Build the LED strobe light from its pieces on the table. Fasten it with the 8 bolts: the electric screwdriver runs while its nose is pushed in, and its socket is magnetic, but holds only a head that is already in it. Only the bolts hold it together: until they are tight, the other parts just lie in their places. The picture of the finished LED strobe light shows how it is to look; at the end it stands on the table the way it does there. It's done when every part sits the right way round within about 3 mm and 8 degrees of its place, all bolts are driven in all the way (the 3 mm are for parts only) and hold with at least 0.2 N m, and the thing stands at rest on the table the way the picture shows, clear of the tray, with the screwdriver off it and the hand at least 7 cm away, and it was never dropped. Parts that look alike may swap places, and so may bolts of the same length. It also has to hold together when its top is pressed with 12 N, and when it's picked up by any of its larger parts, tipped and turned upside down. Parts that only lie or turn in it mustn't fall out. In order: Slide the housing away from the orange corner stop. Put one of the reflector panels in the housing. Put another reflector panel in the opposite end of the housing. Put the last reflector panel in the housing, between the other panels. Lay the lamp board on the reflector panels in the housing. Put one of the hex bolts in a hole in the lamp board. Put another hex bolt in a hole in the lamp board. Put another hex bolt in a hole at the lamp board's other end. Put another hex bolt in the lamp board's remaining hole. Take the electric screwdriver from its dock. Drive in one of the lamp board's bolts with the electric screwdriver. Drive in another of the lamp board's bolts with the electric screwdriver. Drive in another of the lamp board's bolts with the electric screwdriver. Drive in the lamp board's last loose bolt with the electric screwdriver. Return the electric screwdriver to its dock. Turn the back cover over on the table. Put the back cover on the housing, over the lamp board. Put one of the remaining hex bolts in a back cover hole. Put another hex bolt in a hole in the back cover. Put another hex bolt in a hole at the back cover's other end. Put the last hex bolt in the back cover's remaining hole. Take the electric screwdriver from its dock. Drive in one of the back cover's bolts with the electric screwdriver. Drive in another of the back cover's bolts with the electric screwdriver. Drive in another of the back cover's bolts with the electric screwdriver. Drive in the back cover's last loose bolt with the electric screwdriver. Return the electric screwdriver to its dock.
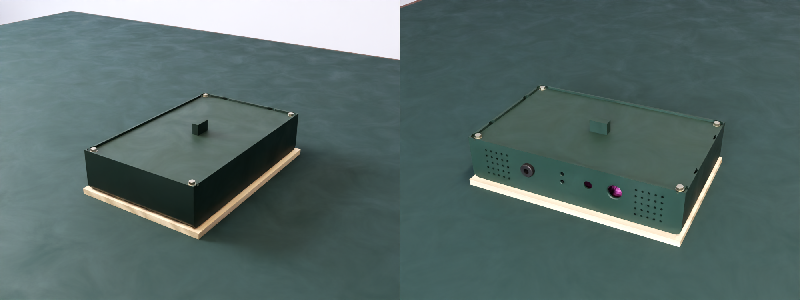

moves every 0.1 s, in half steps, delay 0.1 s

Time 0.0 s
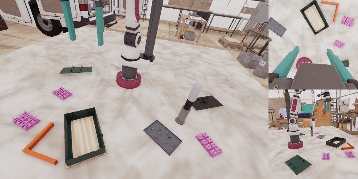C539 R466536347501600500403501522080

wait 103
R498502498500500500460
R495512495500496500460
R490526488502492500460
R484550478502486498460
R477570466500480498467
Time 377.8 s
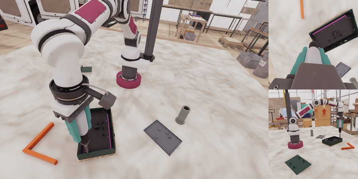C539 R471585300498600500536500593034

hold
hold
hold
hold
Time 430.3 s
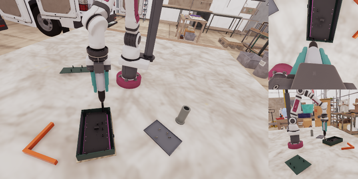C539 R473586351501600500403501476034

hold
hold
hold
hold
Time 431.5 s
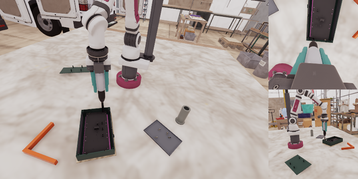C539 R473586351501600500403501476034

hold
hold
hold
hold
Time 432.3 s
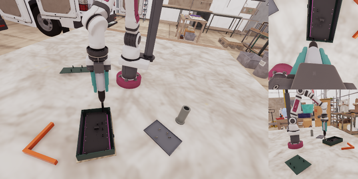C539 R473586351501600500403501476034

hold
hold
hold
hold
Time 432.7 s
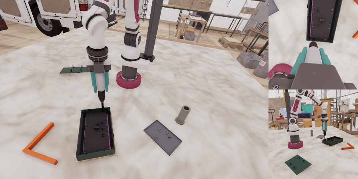C539 R473586351501600500403501476034

hold
hold
hold
hold
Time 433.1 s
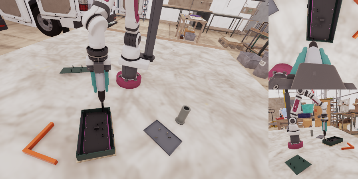C539 R473586351501600500403501476034

hold
hold
hold
hold
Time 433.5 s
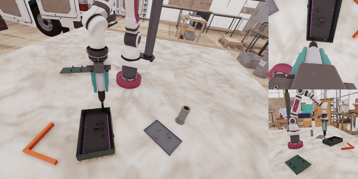C539 R473586351501600500403501476034

hold
hold
hold
hold
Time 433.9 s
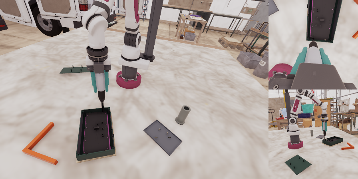C539 R473586351501600500403501476034

hold
hold
R500504500
R500498502
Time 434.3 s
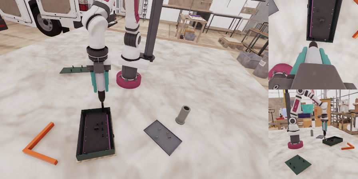C539 R473586351501600500403501476034

R500494500
R500494500
R501498496502500500500
R502498492504500501500
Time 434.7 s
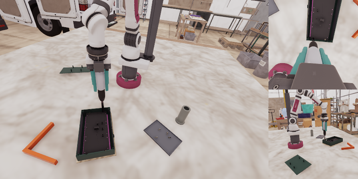C539 R473585351501600500403501476034

R503498488508500502500
R506498483512500503500
R507500477515498505500
R508500473517500506500
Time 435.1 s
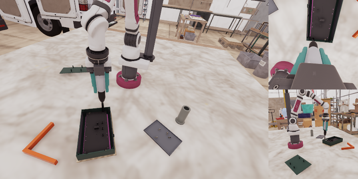C539 R474585348499600509403501476034

R507502469518500504500
R507506469520500504500
R505508468519500506500
R506508473519500506500
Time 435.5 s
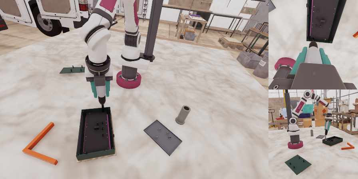C539 R475586342495596526403501476034

R506508475518500504500
R505506479516500503500
R503502484512500503500
R502498490508500502500
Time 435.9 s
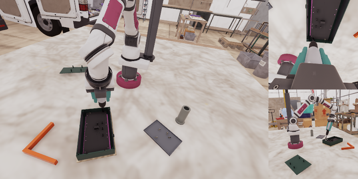C539 R476588338491592539403501476034

R501494494506500501500
R501490496
R499484494
R499476494496500499500
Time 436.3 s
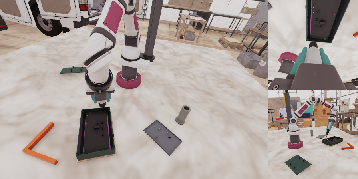C539 R477586336490590542403501476034

R501468496
R500464500496500499500
R500470502
hold
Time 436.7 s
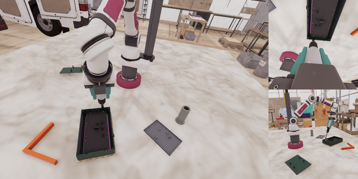C539 R477580336491591539403501476034

R500494500500500500500
R500498500
hold
hold
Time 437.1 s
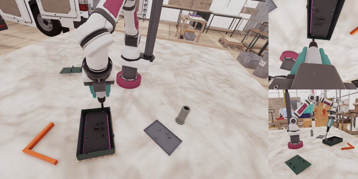C539 R477579336491592539403501476034

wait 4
R495496493498508500500
R493492486498516500500
R489488477496530501500
R486486470496544501500
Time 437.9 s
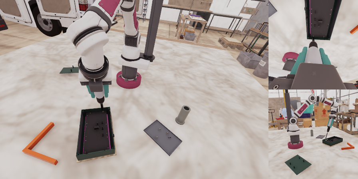C539 R476578334494592539401501484034

R483484466494558501500
R481484465494564501500
R483484467493568503500
R486488470493568503500
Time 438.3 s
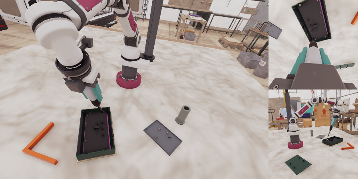C539 R472575327509593535403500526034

R492488472493568503500
R496488472495568503500
R499488475497568503500
R501492476495568503500
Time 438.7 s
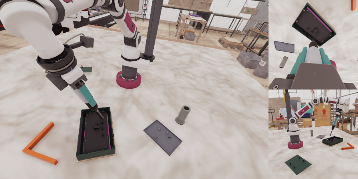C539 R471573320523595522431500572034

R504494474497568505500
R508496473497568505500
R510498474497566505500
R510500475499566506500
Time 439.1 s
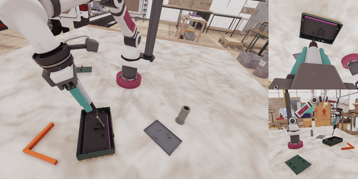C539 R472572315526596508473500596034

R512500474499564506500
R514500472499562506500
R516502473499556506500
R514502474499550504500
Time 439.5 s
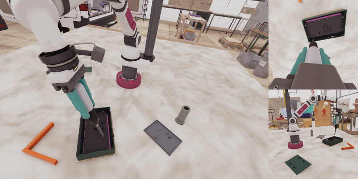C539 R474573309523597496516500599034

R509502479500538502500
R505500487500524500500
R501500494500512500500
hold
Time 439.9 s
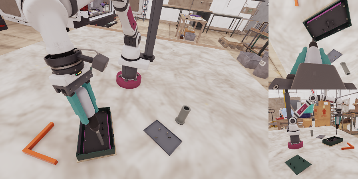C539 R475574306521598492535500594034

hold
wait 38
R502502498500500502500
R507512497501498504500
R513524497505498505500
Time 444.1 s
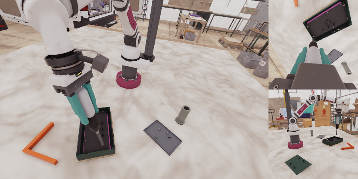C539 R476574306520598492536500593034

R517534496505500507500
R515538495505500507500
R509532496
R507522497500500502500
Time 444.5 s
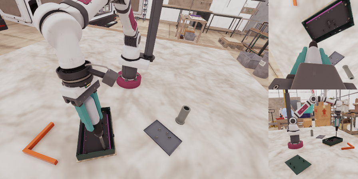C539 R478581305515599495535499594034

R505514497
R503506497
R500506498
R500502498
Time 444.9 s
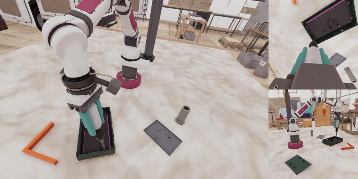C539 R480584305514599495535500594034

R500500498502500500500
R503502497
R503502497502500500500
R505500497504500501500
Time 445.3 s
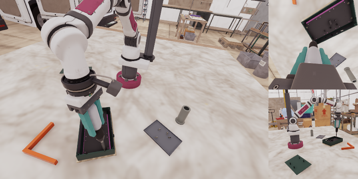C539 R480584304514599496535499594034

R505500497
R509500498502500500500
R512502501501500504500
R518502502501500506500
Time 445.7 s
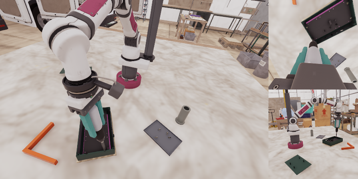C539 R481584304511599498535498594034

R518502504500500508500
R520502502500500510500
R520502502500500508500
R518502500500500508500
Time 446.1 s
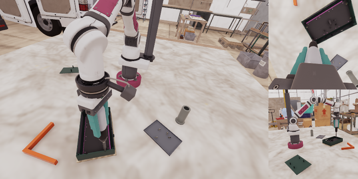C539 R484584304503600497536502593034

R515504499500500508500
R509504498501500504500
R497504495503500497500
R491504494504500493500
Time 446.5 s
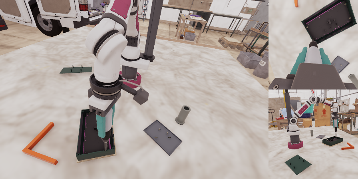C539 R486584304495600498535504593034

R493502496503500495500
hold
hold
hold
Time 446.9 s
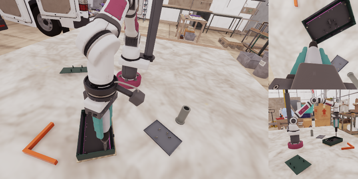C539 R485584303498600500535501594034

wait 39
R498506502
hold
R498508502
R500508500
R500510500
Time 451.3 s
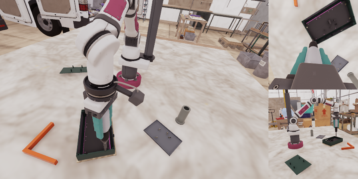C539 R485585303499600499535501594034

hold
R498508500
hold
hold
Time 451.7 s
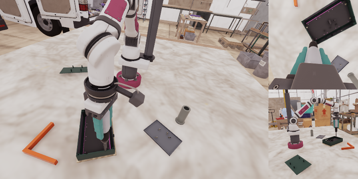C539 R485585303498600500535501594034

hold
hold
hold
hold
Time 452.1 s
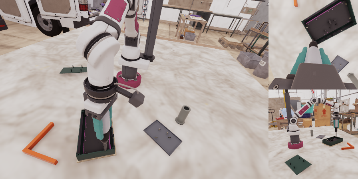C539 R485585303498600500535501594034

hold
hold
hold
hold
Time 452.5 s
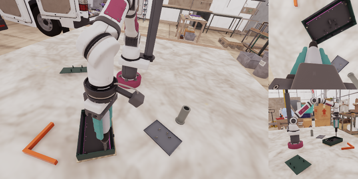C539 R485585303498600500535501594034

hold
hold
hold
hold
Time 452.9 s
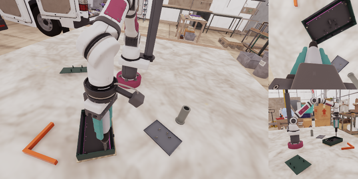C539 R485585303498600500535501594034

hold
hold
hold
hold
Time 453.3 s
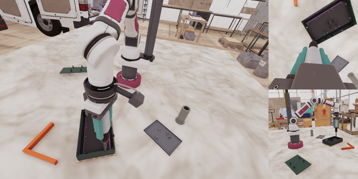C539 R485585303498600500535501594034

hold
hold
hold
hold
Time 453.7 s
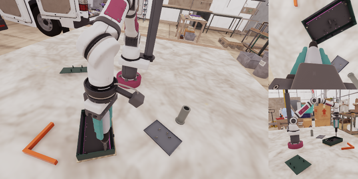C539 R485586303498600500535501594034

hold
hold
hold
hold
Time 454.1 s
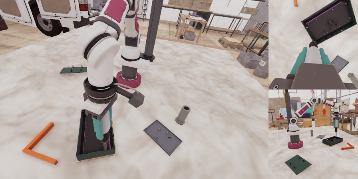C539 R485586303498600500535501594034

hold
hold
hold
hold
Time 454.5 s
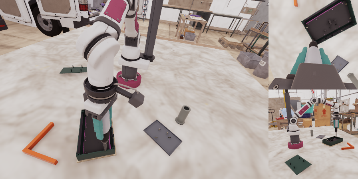C539 R485586303498600500535501594034

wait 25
R498506500
R500508500
hold
hold
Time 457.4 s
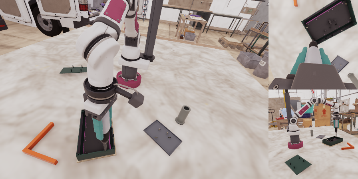C539 R485586303498600500535501594034

R498508502
hold
hold
hold
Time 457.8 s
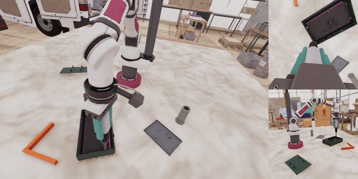C539 R485586303498600500535501594034

hold
R498508502
hold
R498510502
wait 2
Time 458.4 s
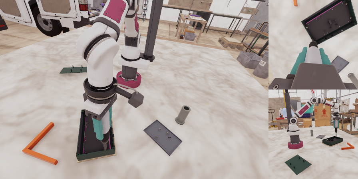C539 R485586303499600499535501594034

R498512502
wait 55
R500504502
R500496500
R500494500
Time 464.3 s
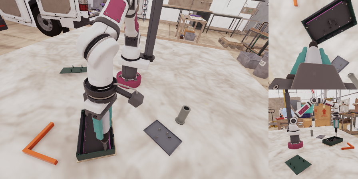C539 R485585303498600499535501594034

hold
R498506502
R498512502
R498514502
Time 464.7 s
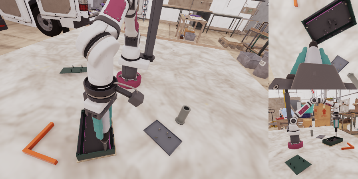C539 R485586303499600499535501594034

R498514500
R498512500
hold
hold
